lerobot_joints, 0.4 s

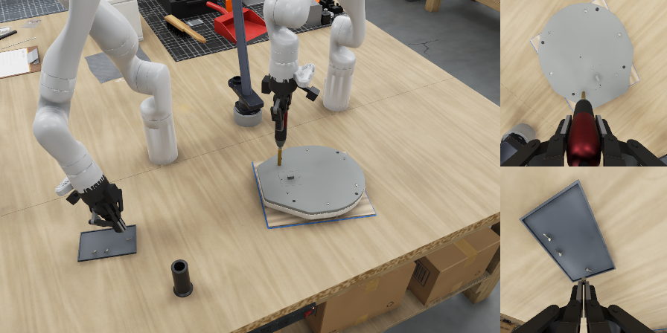R joints -43 31 15 125 -48 38 -34, 349 -537 831, 26 24 -94, -74 67 -4, 2. L joints 54 24 -4 93 2 63 -103, 308 -45 979, 1 1 -100, 70 -71 0, 34. Camera 1199 -571 1741, -67 32 -67, 44 90 0
{"right_j1.pos": -42.7, "right_j2.pos": 31.4, "right_j3.pos": 14.5, "right_j4.pos": 124.6, "right_j5.pos": -48.4, "right_j6.pos": 38.3, "right_j7.pos": -34.2, "right_grip.pos": 2, "left_j1.pos": 54.2, "left_j2.pos": 23.9, "left_j3.pos": -3.6, "left_j4.pos": 93.2, "left_j5.pos": 2.3, "left_j6.pos": 63.0, "left_j7.pos": -102.9, "left_grip.pos": 39}

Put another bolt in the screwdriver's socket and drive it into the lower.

{"right_j1.pos": -43.0, "right_j2.pos": 29.9, "right_j3.pos": 10.4, "right_j4.pos": 125.0, "right_j5.pos": -44.6, "right_j6.pos": 38.9, "right_j7.pos": -22.6, "right_grip.pos": 0, "left_j1.pos": 54.3, "left_j2.pos": 24.2, "left_j3.pos": -3.6, "left_j4.pos": 93.9, "left_j5.pos": 2.3, "left_j6.pos": 61.9, "left_j7.pos": -103.0, "left_grip.pos": 23}
